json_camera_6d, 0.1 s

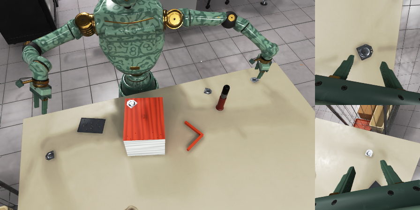R -556 16 1135, -21 88 42, -75 -42 51, 62. L 648 -210 1540, 4 49 87, 2 -87 49, 64. Base. Camera 1219, -2 -58 -82
{"right": {"position": [-0.556, 0.016, 1.135], "rotation": [-0.628, 0.206, -0.750, -0.749, -0.422, 0.511], "gripper": 0.062}, "left": {"position": [0.648, -0.210, 1.540], "rotation": [-0.999, 0.004, 0.045, 0.018, -0.869, 0.494], "gripper": 0.064}, "base": [0.000, 0.000, 0.000]}

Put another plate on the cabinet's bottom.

{"right": {"position": [-0.556, 0.016, 1.135], "rotation": [-0.628, 0.206, -0.750, -0.749, -0.423, 0.511], "gripper": 0.062}, "left": {"position": [0.649, -0.205, 1.546], "rotation": [-0.932, -0.291, 0.217, 0.361, -0.801, 0.478], "gripper": 0.064}, "base": [0.000, 0.000, 0.000]}
